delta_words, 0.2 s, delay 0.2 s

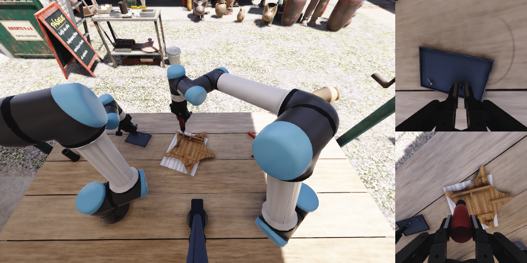R -89 643 557, 0 100 -2, 83 -1 -56, 34. L -419 813 580, 19 98 -3, -97 19 14, 10. Camera 855, 0 81 59, 100 0 0

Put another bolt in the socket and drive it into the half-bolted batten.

R right 1 down 5 tipaway 0 close 34 L right 2 down 12 tipaway 0
